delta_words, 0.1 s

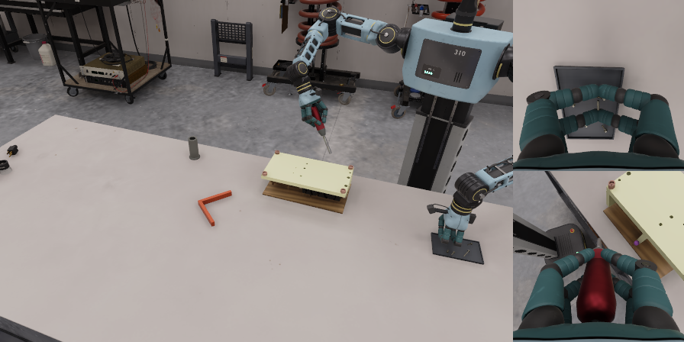R 248 747 1358, 40 81 -43, -82 10 -57, 7, tips 19 -13 128, 19 11 128, -19 11 128, -19 -12 128. L 611 911 871, -5 100 2, 27 -1 96, 0, tips 19 6 108, 19 -6 108, -19 -5 107, -19 4 107. Base. Camera 929, 0 59 81, 100 0 0

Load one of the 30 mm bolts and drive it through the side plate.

R right 50 down 17 near 41 tipnear 7 ccw 1 tipright 5 close 7t499504499i502490495m502492497r502512494 L right 7 up 1 away 9 cw 20 tipleft 1t500498499i500503498m500501499r500499499 B500500500
